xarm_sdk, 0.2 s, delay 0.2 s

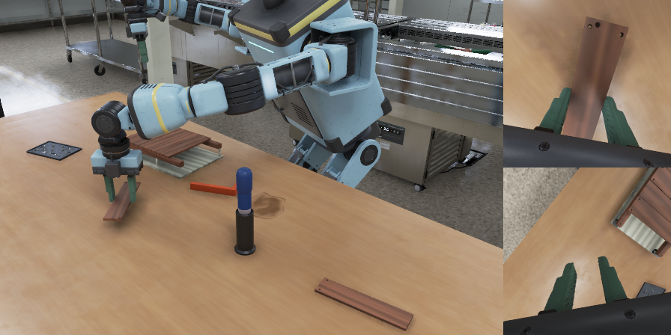R 446 -369 251, -5 12 -99, 26 96 10, 30. L 656 212 44, 0 -2 -100, -89 45 -1, 42. Base. Camera 777 1259 619, -37 -82 -44, -91 42 0
right.set_servo_cartesian([445.8, -368.7, 250.5, 174.1, -4.7, 165.2])
right.set_gripper_position(233)
left.set_servo_cartesian([656.0, 211.8, 44.3, -179.7, -0.8, -116.8])
left.set_gripper_position(325)
base.move(0.0, 0.0, 0.0)

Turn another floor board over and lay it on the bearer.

right.set_servo_cartesian([455.1, -314.7, 251.9, 156.8, -19.0, 164.1])
left.set_servo_cartesian([636.9, 147.2, 106.3, -172.4, -18.0, -119.4])
left.set_gripper_position(264)
base.move(0.0, -0.1, 0.0)
